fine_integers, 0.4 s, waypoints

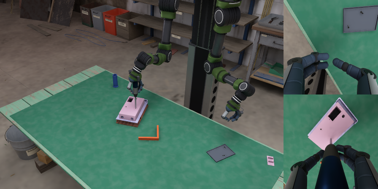R 524 -140 234, 0 -2 -100, -97 25 -1, 26, tips 0 -22 145, 12 21 146, -12 21 146. L 265 440 133, 0 -1 -100, 87 -50 0, 8, tips 0 13 130, 12 -12 131, -12 -12 131. Base. Camera 1633 961 1231, -61 -57 -55, -68 73 -1
52352,-13956,23374,19142,-24751,278,2590,0,-2197,14507,1152,2110,14572,-1152,2096,14589,26491,44030,13281,27163,15680,-15,809,0,1303,12974,1151,-1225,13082,-1152,-1208,13092,0,0,0

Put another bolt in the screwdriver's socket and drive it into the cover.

52295,-13912,23027,19148,-24751,283,1069,0,-177,13791,1151,522,14011,-1151,417,13917,26485,44036,13283,27159,15682,-8,863,0,1302,12976,1152,-1231,13103,-1152,-1219,13086,-4,9,2
